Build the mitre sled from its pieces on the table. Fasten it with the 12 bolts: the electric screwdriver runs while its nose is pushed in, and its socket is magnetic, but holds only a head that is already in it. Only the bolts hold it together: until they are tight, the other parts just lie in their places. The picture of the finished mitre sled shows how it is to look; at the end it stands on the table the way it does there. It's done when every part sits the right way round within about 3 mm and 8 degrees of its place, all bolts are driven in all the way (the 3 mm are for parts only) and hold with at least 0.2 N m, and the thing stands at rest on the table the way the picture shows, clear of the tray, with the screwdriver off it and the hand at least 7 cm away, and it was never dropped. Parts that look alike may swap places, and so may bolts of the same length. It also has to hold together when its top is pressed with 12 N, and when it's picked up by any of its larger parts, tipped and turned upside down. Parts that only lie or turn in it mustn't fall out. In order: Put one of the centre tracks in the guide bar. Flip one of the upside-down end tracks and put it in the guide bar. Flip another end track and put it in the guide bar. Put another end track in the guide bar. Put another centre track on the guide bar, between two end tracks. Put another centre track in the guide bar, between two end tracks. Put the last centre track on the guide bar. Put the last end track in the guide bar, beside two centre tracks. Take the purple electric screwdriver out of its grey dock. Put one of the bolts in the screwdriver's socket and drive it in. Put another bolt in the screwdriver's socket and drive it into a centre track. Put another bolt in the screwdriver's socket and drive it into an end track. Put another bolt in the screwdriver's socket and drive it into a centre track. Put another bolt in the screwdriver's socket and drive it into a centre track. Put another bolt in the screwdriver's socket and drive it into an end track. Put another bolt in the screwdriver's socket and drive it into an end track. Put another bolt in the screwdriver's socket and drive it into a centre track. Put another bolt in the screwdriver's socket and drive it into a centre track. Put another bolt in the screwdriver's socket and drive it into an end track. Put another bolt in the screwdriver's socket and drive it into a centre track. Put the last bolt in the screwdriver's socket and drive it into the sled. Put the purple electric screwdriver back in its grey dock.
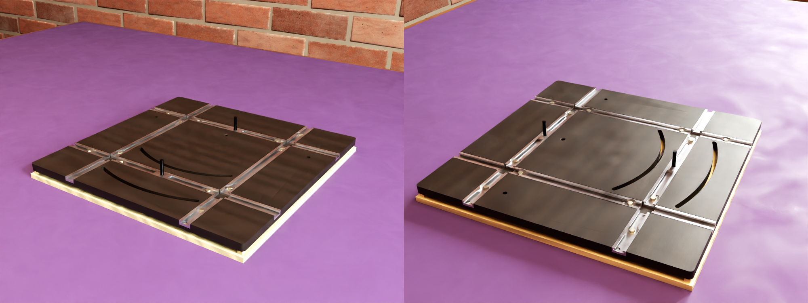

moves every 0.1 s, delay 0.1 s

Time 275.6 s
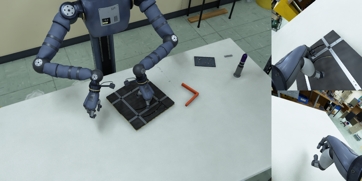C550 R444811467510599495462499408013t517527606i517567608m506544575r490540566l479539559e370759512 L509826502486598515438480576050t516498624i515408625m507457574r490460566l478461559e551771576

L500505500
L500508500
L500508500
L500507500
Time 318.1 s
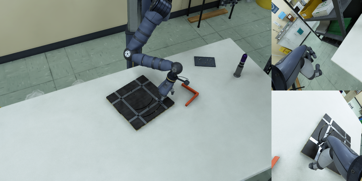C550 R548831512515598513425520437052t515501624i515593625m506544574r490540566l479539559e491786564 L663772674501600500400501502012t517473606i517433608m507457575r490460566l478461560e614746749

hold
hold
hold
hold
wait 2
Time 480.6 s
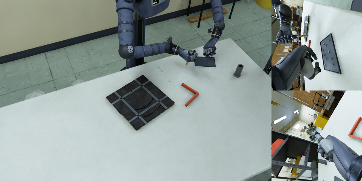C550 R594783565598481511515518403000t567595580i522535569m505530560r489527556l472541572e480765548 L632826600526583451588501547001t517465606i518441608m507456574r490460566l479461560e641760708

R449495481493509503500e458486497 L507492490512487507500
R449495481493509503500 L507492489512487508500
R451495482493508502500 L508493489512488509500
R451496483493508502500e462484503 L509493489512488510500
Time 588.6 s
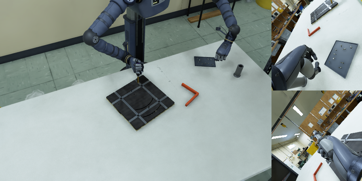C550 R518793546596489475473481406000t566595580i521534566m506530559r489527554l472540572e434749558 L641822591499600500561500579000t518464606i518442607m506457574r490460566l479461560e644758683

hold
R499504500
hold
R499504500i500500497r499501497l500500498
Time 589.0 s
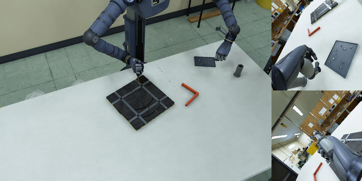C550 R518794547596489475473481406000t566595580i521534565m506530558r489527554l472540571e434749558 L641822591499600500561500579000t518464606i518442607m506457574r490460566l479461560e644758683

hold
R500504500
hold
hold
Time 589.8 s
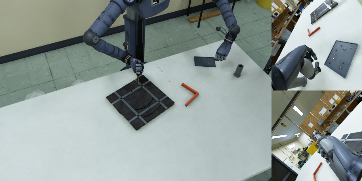C550 R518794547596489475473480406000t566595580i521534566m506530559r489527554l472540572e434749558 L641822591499600500561500579000t518464606i518442607m506457574r490460566l479461560e644758683

hold
hold
hold
hold
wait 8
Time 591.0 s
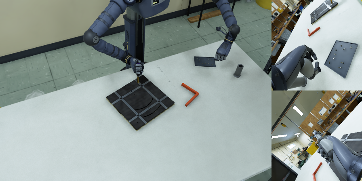C550 R518794547596490475473480406000t566595580i521534566m506530559r489527554l472540572e434749558 L641822591499600500561500579000t518464606i518442607m506457574r490460566l479461560e644758683

hold
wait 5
R499503500
R498502500
R498498500
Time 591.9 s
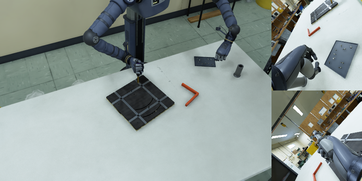C550 R518794547596489475473481406000t566595580i521534565m506530559r489527554l472540572e434749558 L641822591499600500561500579000t518464606i518442607m506457574r490460566l479461560e644758683

R499494500
R499491500
R499487500
R499487500
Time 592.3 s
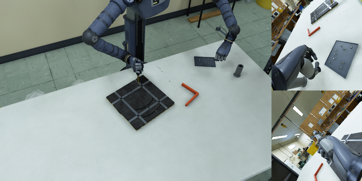C550 R517790546596488475473481406000t566595580i521534565m505530559r489526554l472540572e432747558 L641822590499600500561500579000t518464606i518442607m506457574r490460566l479461560e644758683

R499491500
R499496500
R499499500500500500500
hold
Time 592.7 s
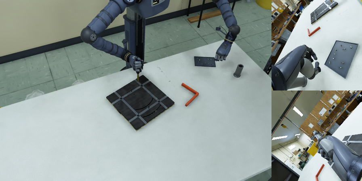C550 R517788546596487475473482406000t566595580i521534565m505530559r489526554l472540572e431745558 L641822591499600500561500579000t518464606i518442607m506457574r490460566l479461560e644758683

hold
hold
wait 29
R500499500 L499501501500499500500t500499500
R500497500 L497504503499497500500t499500500
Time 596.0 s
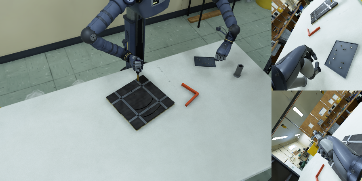C550 R517788546596487475473482406000t566595580i521534565m505530559r489526554l472540572e431745558 L641823591499600500560500580000t518464606i518442607m506457574r490460566l479461560e644758683

R500495501 L494510507498494500500
R500491501 L489518511498490501500
R501487501 L485524514498488502500
R503483501500499501500 L486525514497489501500t501500500
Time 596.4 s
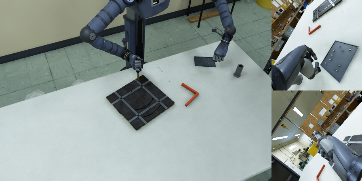C550 R517784546596487475472482406000t566595580i521534565m505530559r489526554l472540572e430743559 L636830595498600497549503587000t517464606i518442607m506457574r490460566l479461560e643761691

R507480501500498501500 L490523512498491501500
R518481504500494500500 L494517507499495501500
R529485507500491500500 L498510502499498500500
R539492509500488500500 L501505500
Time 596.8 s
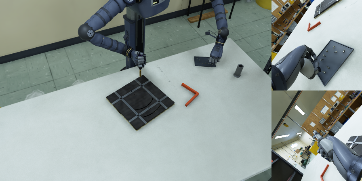C550 R524777549598487482480482404000t566595580i521534565m505530559r489526554l472540572e429740558 L633837598498600495542506591000t518464606i518442607m506457574r490460566l479461560e641763695

R544496510500486500500
R546498512500485500500e521513488 L500500500
R547498513500485501500
R547497512500485501500
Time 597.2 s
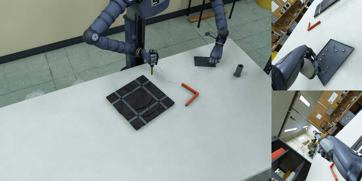C550 R544776554599486504501482402000t566595580i521534565m505530559r489526554l472540572e438746554 L633838598498600495542506591000t518464606i518442607m506457574r490460566l479461560e641764695

R547497511500484501500
R548497511500484501500
R548497511500484501500e532509487
R545497511500485501500
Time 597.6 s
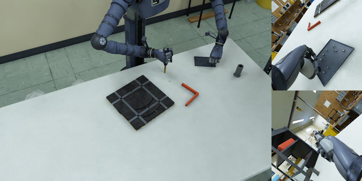C550 R565774560595486527524482405000t566595580i521534565m505530559r489526554l472540572e450751548 L633838598498600495542506591000t518464606i518442607m506457574r490460566l479461560e641764695

R539498510500487501500
R527499507500491501500
R516499504499495501500
R507500502
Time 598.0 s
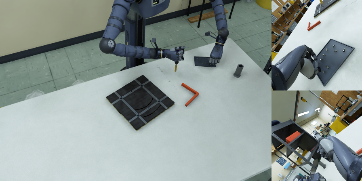C550 R578774564590486540538481409000t566595580i521534565m505530559r489526554l472540572e459753546 L634838598498600495542506591000t518464606i518442607m506457574r490460566l479461560e641764695

hold
R500500500500500501500
R499499500
hold
hold
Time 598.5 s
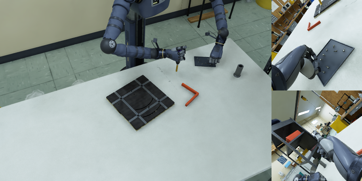C550 R578774564590487541538482409000t566595580i521534565m505530559r489526554l472540572e459753546 L633838598498600495542506591000t518464606i518442607m506457574r490460566l479461560e641764695

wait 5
L499500501
L496500501
L493502502
L490504503
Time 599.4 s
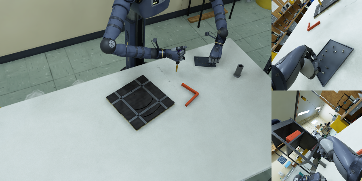C550 R578774564590487541538482409000t566595580i521534565m505530559r489526554l472540572e459753546 L632838598498600495542506591000t518464606i518442607m506457574r490460566l479461560e641764695

L490505503
L493505502
L497506501
L499505500
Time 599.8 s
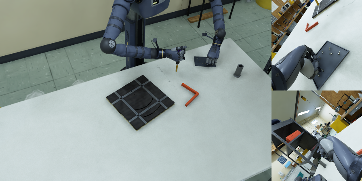C550 R578774564590487541538482409000t566595580i521534565m505530559r489526554l472540572e459753546 L629840599498600495542506591000t518464606i518442607m506457574r490460566l479461560e640765696

hold
L500501500
Lt500496500i501504500
L500500500
Li500504500
